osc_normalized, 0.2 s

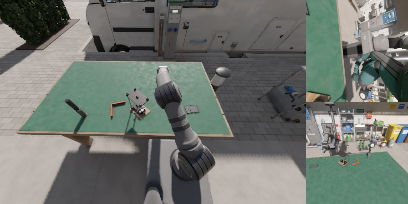R 426 117 203, -18 37 -91, -87 -49 -3, 0, tips 16 35 88, 19 44 88, 6 36 56. Base. Head 1 55. Camera 12 161 799, 57 1 -82, 2 -100 0

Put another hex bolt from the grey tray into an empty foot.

[0.028, -0.185, -0.119, -0.061, -0.039, 0.182, 1.00, -0.006, -0.068, 0.035, -0.015, 0.066, 0.037, -0.006, 0.000, 0.045, 0.000, 0.000, 0.000, 0.000, 0.000]
